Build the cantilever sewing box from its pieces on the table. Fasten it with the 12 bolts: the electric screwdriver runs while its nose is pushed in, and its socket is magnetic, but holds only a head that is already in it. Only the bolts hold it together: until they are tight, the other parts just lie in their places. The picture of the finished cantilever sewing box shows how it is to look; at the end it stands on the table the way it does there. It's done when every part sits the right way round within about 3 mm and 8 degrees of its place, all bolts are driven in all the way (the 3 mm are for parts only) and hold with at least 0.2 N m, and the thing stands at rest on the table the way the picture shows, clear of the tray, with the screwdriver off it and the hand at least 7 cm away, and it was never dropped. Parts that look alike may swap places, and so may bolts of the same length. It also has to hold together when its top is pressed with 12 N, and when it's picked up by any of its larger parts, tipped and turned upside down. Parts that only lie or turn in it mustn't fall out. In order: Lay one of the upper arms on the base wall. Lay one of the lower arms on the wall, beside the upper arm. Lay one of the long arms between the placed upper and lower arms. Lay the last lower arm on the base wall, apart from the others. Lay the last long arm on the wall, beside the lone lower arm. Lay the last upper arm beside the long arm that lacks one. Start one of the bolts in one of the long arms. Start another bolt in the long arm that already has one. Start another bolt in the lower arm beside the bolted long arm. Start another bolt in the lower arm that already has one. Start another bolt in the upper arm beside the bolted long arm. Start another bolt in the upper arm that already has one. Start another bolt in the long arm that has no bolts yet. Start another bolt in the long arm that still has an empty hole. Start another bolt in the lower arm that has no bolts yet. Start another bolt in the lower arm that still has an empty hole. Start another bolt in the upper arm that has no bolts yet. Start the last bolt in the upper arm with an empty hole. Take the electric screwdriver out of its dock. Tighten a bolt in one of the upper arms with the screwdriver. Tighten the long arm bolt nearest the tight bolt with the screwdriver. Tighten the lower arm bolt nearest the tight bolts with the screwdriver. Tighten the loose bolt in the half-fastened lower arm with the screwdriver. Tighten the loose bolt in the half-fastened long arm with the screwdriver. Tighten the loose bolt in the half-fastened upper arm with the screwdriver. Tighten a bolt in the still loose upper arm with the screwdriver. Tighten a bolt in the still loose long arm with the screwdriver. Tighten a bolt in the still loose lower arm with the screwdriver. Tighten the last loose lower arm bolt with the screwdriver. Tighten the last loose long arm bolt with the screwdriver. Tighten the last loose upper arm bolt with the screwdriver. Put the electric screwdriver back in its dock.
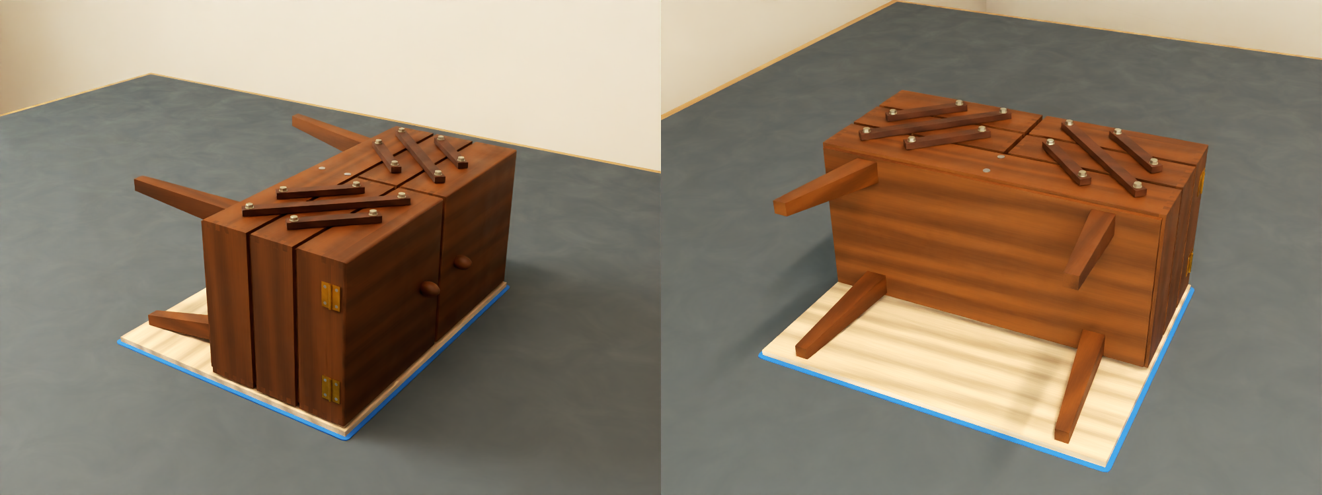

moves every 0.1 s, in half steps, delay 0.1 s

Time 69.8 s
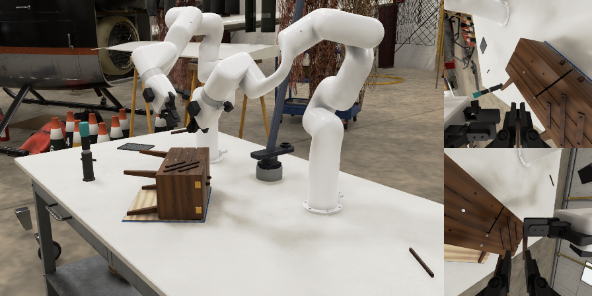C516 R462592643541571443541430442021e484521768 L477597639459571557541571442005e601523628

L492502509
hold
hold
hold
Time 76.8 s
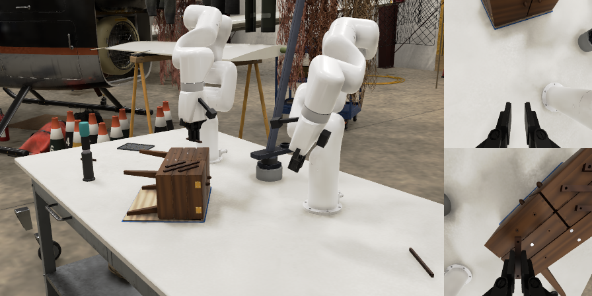C516 R477611664500600500427500432008e494521766 L555611583477593530541481589020e599533664

R500506500500500500500 L575522445502442476500
L578524445502440476500
L577524444499440476500
L578526442498440477500
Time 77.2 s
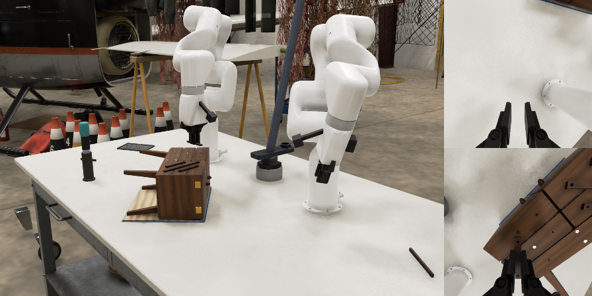C516 R477613665500600500426500433008e494521765 L571616571482595524496475597020e590529659

L577524444499440479500
L578522445498440480500
L577522447497440482500
L577524447497438482500
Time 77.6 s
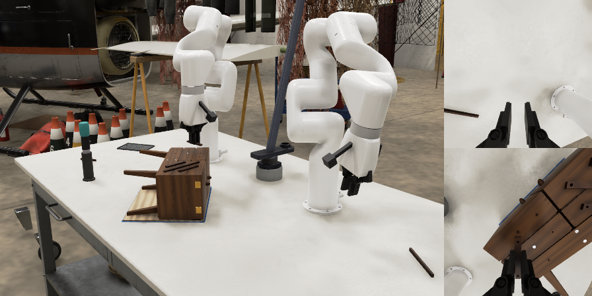C516 R477613665500600500426500432008e494521765 L587621560487598517452479585020e584524649

L578524442494438482500
L582524440493438484500
L581524442493436487500
L580526444493436487500
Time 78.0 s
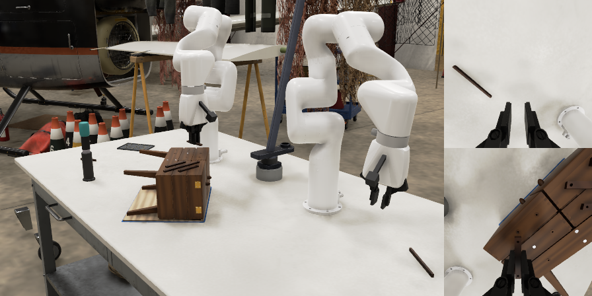C516 R477613665500600500426500432008e494521765 L604626548493599510418488556020e582521636

L577528444492438488500
L574534447490440490500
L564544454492450491500
L546554465494462492500
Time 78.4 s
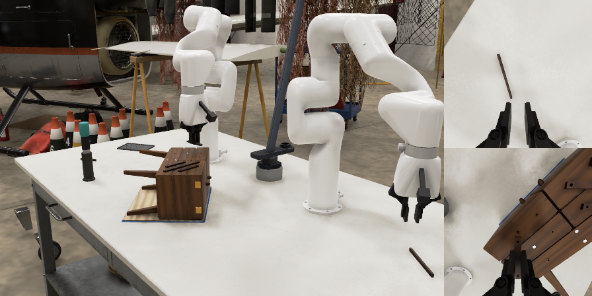C516 R477613665500600500426500432008e494521765 L620632537497600503401497514020e585520622

L524552481495480496500
L508542494
L498530499
L497516500
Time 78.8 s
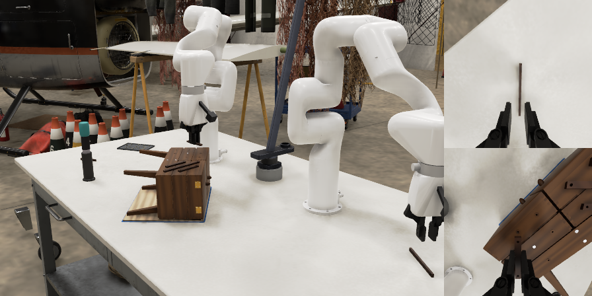C516 R477613665500600500426500432008e494521765 L627642533500600501400500496020e587522611

L497508500
hold
hold
hold
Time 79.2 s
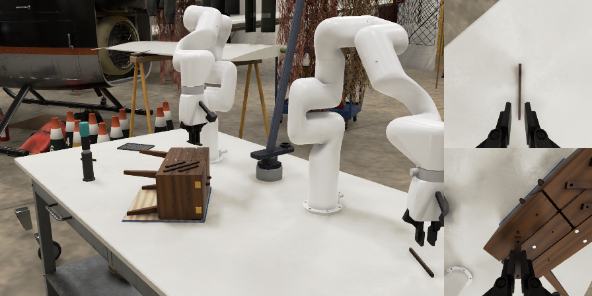C516 R477613665500600500426500432008e494521765 L626644533500600500400500496020e588522610

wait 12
R500508500 L500508497
R502518501 L498520493
R503524500 L494532488
R501520498 L495540483500502500500
